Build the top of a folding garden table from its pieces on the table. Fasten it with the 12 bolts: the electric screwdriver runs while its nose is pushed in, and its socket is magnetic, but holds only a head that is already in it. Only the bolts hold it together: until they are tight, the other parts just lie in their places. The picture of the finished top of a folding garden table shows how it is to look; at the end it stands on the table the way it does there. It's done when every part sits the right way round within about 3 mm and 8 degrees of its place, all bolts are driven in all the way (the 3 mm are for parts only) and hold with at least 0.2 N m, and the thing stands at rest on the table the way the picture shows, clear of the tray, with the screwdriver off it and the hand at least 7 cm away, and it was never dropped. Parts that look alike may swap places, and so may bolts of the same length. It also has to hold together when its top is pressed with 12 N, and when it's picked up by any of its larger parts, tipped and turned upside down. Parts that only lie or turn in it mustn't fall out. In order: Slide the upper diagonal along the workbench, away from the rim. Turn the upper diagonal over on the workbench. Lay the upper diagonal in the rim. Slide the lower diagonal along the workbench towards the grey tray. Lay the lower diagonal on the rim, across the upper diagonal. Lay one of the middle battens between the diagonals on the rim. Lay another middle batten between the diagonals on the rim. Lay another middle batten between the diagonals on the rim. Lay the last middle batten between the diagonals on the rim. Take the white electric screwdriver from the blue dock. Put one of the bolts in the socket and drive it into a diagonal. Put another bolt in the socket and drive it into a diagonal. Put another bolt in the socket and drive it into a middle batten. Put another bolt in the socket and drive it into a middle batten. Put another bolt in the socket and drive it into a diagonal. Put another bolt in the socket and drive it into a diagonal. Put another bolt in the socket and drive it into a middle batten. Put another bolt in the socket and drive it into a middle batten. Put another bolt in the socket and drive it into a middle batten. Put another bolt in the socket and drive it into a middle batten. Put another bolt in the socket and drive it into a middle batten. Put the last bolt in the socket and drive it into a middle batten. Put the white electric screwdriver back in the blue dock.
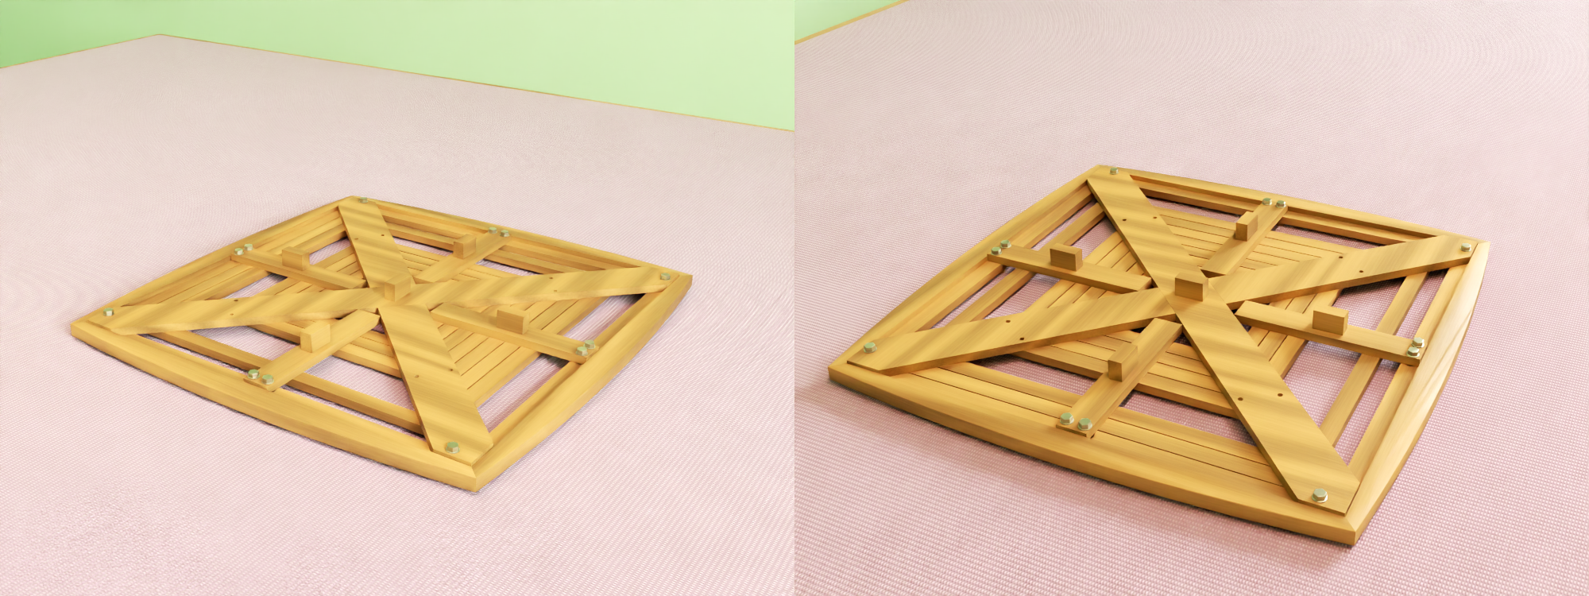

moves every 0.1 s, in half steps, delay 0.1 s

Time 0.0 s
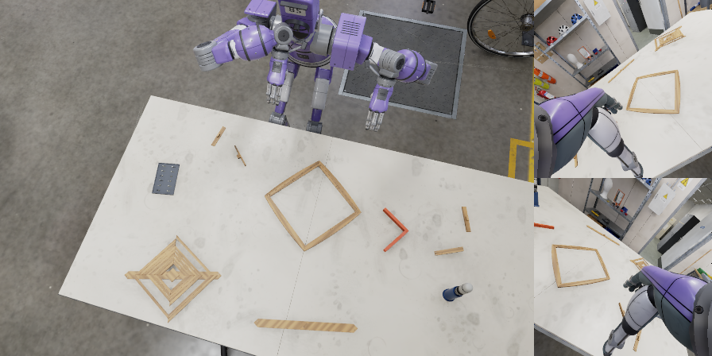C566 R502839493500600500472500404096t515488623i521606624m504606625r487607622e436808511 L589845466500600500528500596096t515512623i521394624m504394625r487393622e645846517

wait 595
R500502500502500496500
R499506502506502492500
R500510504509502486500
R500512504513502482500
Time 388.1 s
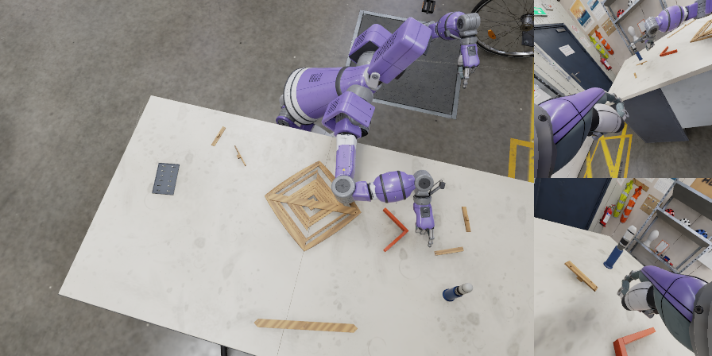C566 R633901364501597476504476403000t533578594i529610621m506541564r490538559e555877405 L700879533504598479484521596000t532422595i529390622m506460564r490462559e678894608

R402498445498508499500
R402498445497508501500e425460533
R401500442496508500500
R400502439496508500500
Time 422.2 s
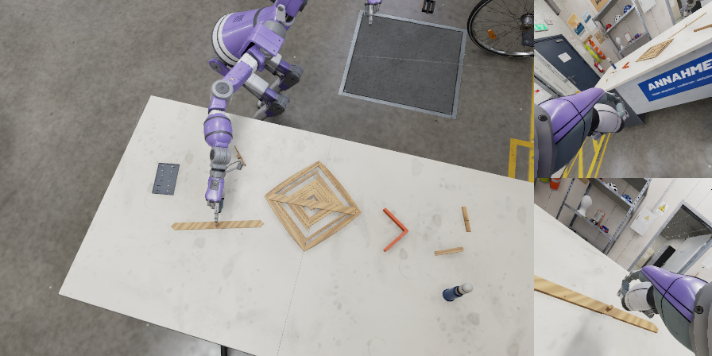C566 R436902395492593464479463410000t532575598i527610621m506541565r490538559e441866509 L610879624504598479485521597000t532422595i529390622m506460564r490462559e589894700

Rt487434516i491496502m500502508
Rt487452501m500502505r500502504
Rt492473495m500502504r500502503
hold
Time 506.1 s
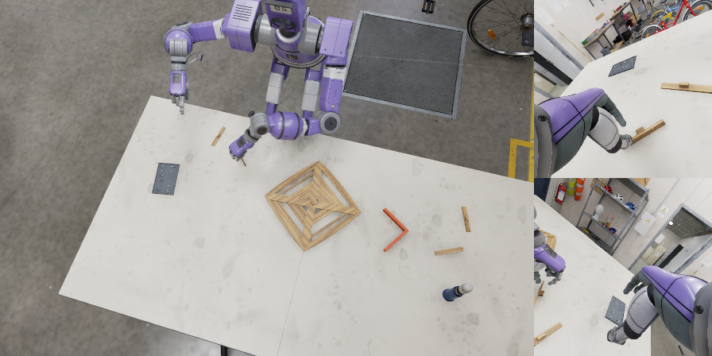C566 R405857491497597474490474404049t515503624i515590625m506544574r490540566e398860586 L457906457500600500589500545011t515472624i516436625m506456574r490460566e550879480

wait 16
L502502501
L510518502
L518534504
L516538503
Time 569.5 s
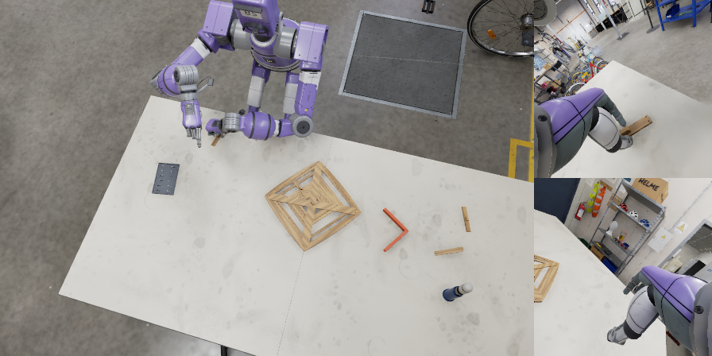C566 R427834441502597474507474404049t515503624i515590625m506544574r490540566e385847511 L432914488500600500589500454011t515472624i515435625m506456574r490460566e523883480

Lt500495500
Lt500495500i501505500
Lt500496500i501505500
Lt500496500
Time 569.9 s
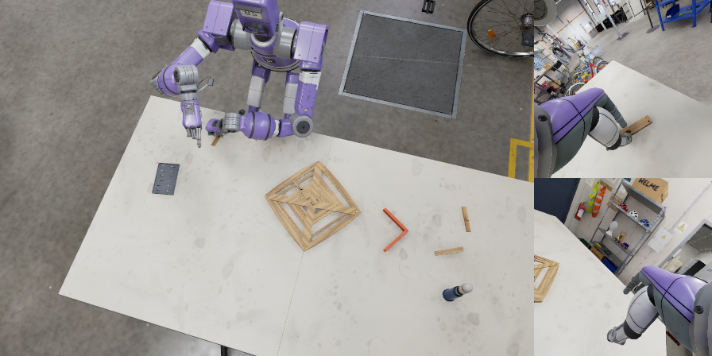C566 R427834441502597474507474404049t515503624i515590625m506544574r490540566e385847511 L432914488500600500589500454002t515466624i516441626m506456574r490460566e523883480

Lt500496499i500504499m500500499
Li500504499m500500497r500500498
Lt500496499i500504499r500500497
Lm500500497
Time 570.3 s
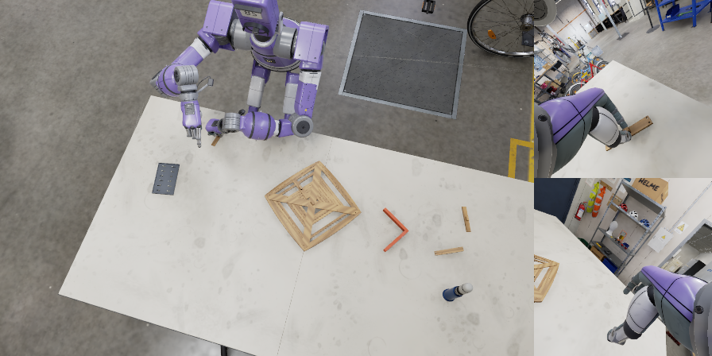C566 R427834441502597474507474404049t515503624i515590625m506544574r490540566e385847511 L432914488500600500589500454000t515463624i516443626m506456573r490460565e523883480

Lm500500498r500499498
Lm500500498
hold
Lr500500499
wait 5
R503504499 L500488500
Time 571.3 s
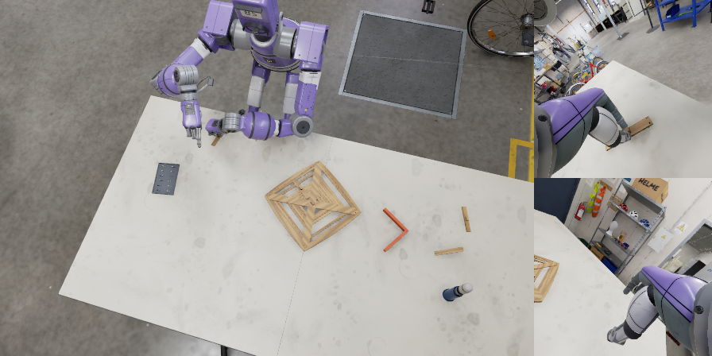C566 R427834441502597474507474404049t515503624i515590625m506544574r490540566e385847511 L432914488500600500589500454000t515463624i516443626m506456570r490459561e523883480

R505514498 L500466500
R512524497 L506450492500494500500i501504499
R517532497 L517448477500482500500
R522540495 L531460462500470500500
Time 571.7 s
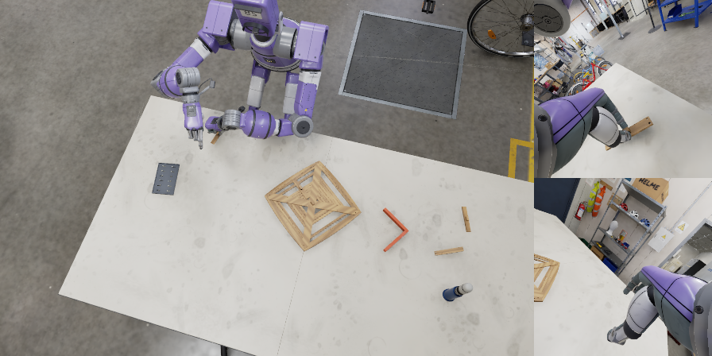C566 R429838441502597474507474404049t515503624i515590625m506544574r490540566e386850512 L433905486500600500591500459000t515463624i516444626m506456570r490459561e524880477

R526548492 L542480454501464498500
R528552493 L546496451501462498500
R528554493 L546500451500462500500
R528552493 L545500453500462500500
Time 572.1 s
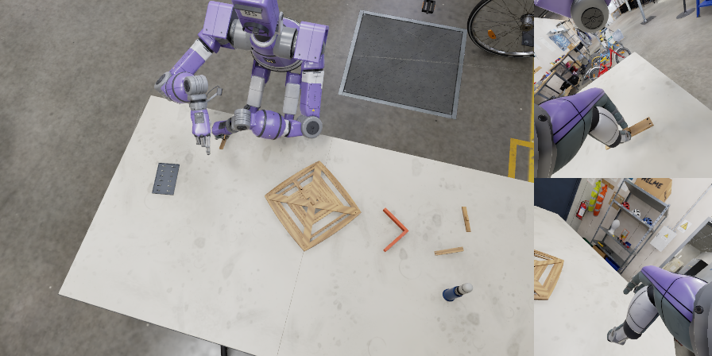C566 R435849439502597474507474404049t515503624i515590625m506544574r490540566e388856512 L442903476500600500599500485000t515463624i516444626m506456570r490459561e534881476

R531552495 L544498450500462500500
R531550495 L543500452500462500500
R530554492 L544502450498462499500t501497499
R528552491 L544502450498462499500
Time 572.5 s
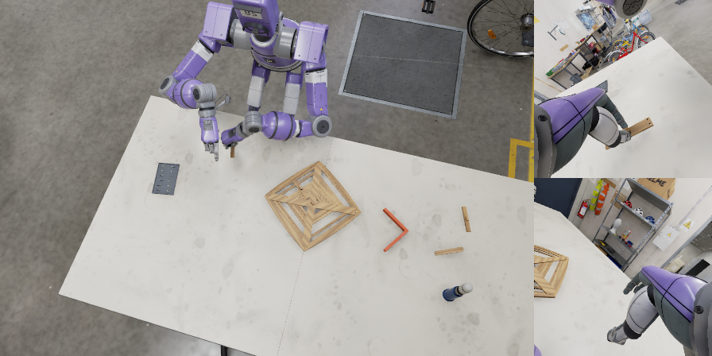C566 R441859438502597474507474404049t515503624i515590625m506544574r490540566e391863513 L451903466500600500599500513000t515463624i516444626m506456570r490459561e544881478

R528552491 L544500450500462500500
R528552491 L544500450500460500500
R526554492 L546498449500460500500
R523548493 L546500451498462499500
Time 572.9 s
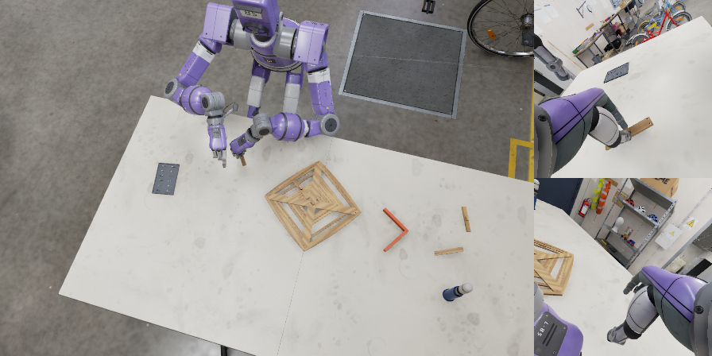C566 R447870436502597474507474404049t515503624i515590625m506544574r490540566e395869514 L461902456500600500592500540000t515463624i516444626m506456570r490459561e551882480

R523542493 L544502450498462499500
R520536494 L544502450500462500500
R513528495 L544502450500462500500
R508518497 L544502450501462498500
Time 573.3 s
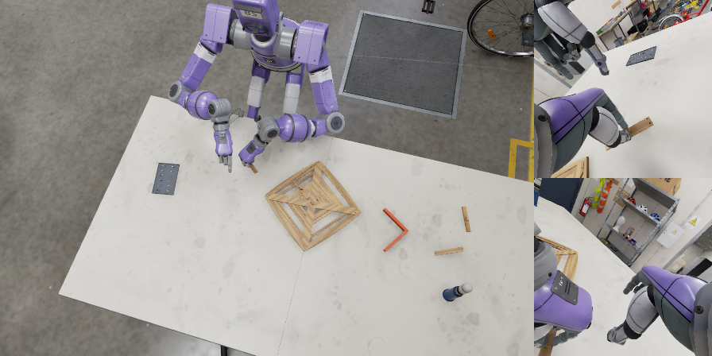C566 R451877435502597474507474404049t515503624i515590625m506544574r490540566e397872514 L469903446500600500579500561000t515463624i516444626m506456570r490459561e555882481

L544500450499462497500
L544500450498460499500
L544498450498460499500
L544498450500462500500
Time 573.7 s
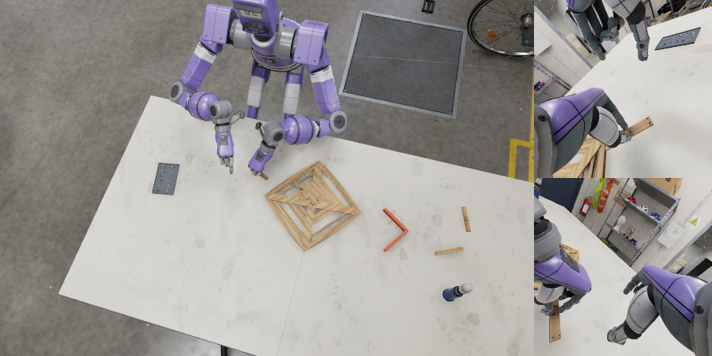C566 R451879435502597474507474404049t515503624i515590625m506544574r490540566e398873515 L479903435500600500556500583000t515463624i516444626m506456570r490459561e558882482

R500500500 L544496450500462500500e507492494
L546498451500460500500
L546498449498460499500
L544498450498462499500
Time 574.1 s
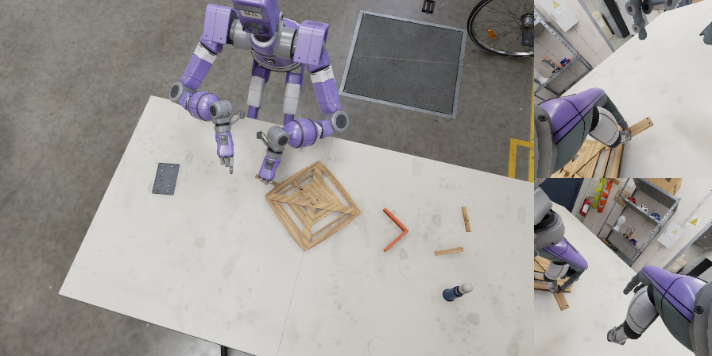C566 R451879435502597474507474404049t515503624i515590625m506544574r490540566e398873515 L489902424500600500531500595000t515463624i516444626m506456570r490459561e559880481

L543498452499462497500
L544500450501460498500
L544502450500462500500
L544502450500462500500
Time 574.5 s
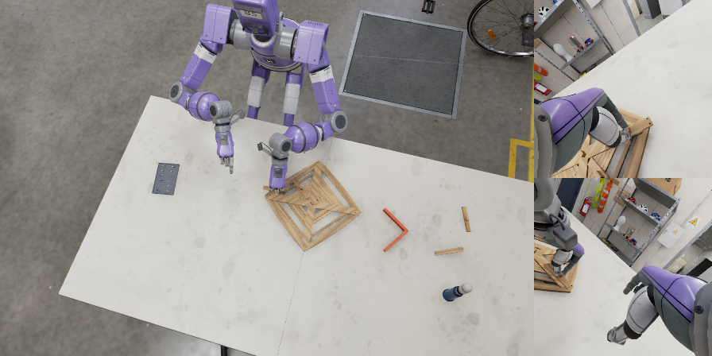C566 R451879435502597474507474404049t515503624i515590625m506544574r490540566e398873515 L498902414500600501504499600000t515463624i516444626m506456570r490459561e557879479

L544502450498460499500
L543502452498462499500
L546502451498462499500
L546500451500462500500
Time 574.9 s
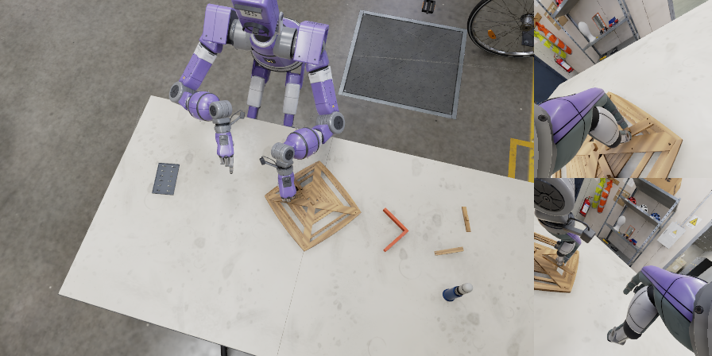C566 R451879435502597474507474404049t515503624i515590625m506544574r490540566e398873515 L506903405500600500479500598000t515463624i516444626m506456570r490459561e554878478

L543500452501462498500e481480480
L545502453499460497500
L540506457498464499500
L532520466498472499500
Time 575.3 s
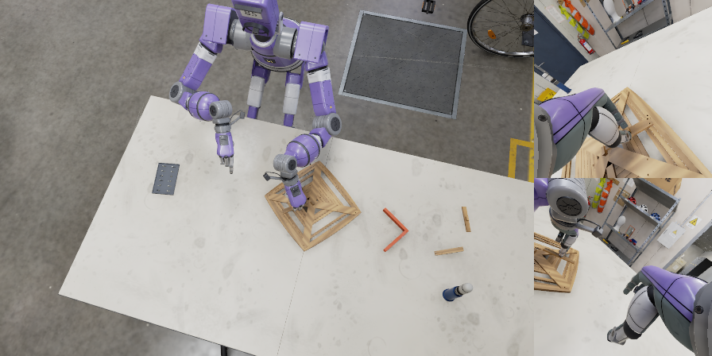C566 R451879435502597474507474404049t515503624i515590625m506544574r490540566e398873515 L516903394500600501450499587000t515463624i516444626m506456570r490459561e549874473

L518534480498486499500
L505536494500496500500
L502520501
hold
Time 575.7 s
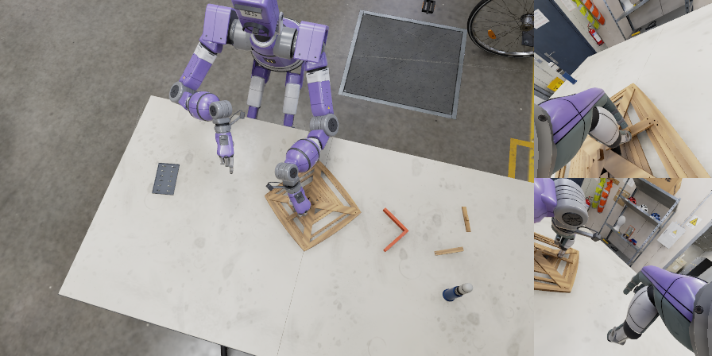C566 R451879435502597474507474404049t515503624i515590625m506544574r490540566e398873515 L518909391500600501445499583000t515463624i516444626m506456570r490459561e547875473

L500500500498500499500
hold
hold
hold
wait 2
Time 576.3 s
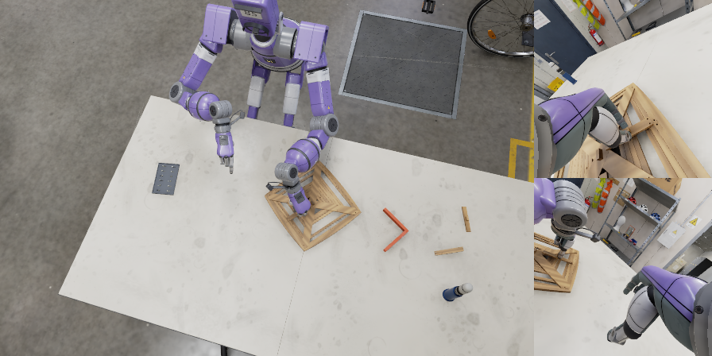C566 R451879435502597474507474404049t515503624i515590625m506544574r490540566e398873515 L518909391501600500445500583000t515463624i516444626m506456570r490459561e547875473

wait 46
L498500499
L494500499499496502500
L490500498498494504500
L490500498496494503500
L490502498496496503500
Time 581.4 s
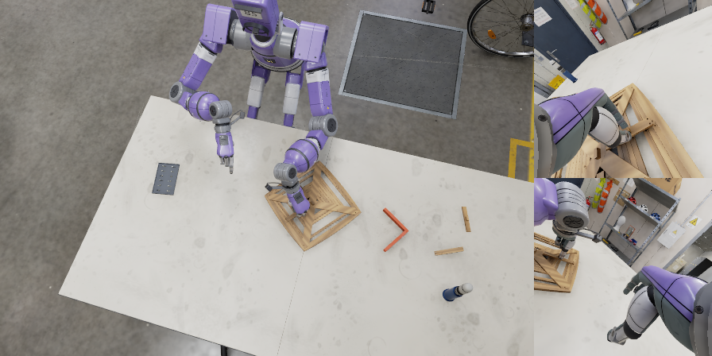C566 R451879435502597474507474404049t515503624i515590625m506544574r490540566e398873515 L517909391499600499442500582000t515463624i516444626m506456570r490459561e546875473

L494502499
hold
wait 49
L500504500
L501506498
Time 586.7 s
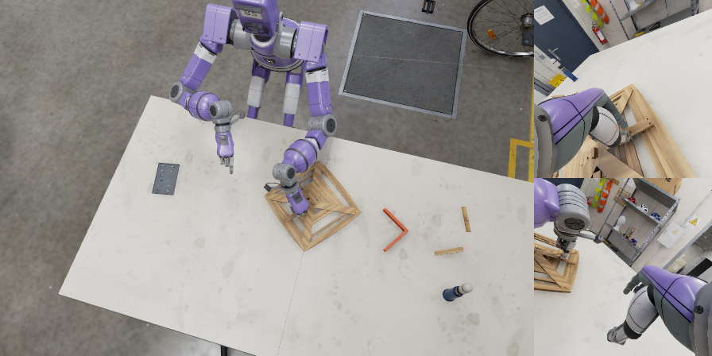C566 R451879435502597474507474404049t515503624i515590625m506544574r490540566e398873515 L516909391498600498442500581000t515463624i516444626m506456570r490459561e545875473

L501508498
L500508500
L500508500
L500508500
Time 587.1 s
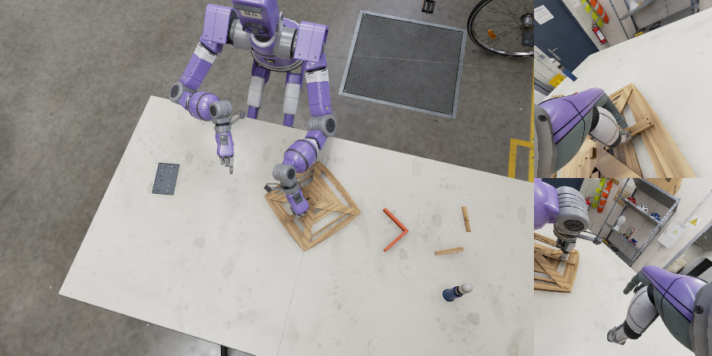C566 R451879435502597474507474404049t515503624i515590625m506544574r490540566e398873515 L516911391498600498442500581000t515463624i516444626m506456570r490459561e545876473

hold
hold
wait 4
Lt500498499i500502499
Lt500499500i500501500
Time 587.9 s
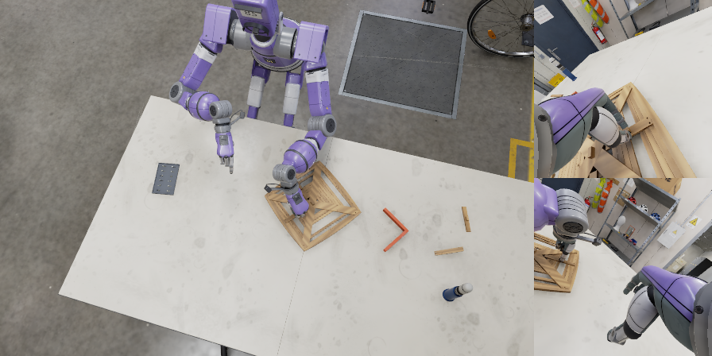C566 R451879435502597474507474404049t515503624i515590625m506544574r490540566e398873515 L516912390498600498442500581000t515463624i516444626m506456570r490459561e545876473

Lt500501500i500499500
Lt500502500i500498500
Lt500502500i500498500
Lt500503500i500497500
Lt500507500i499492500m500500501r500500501
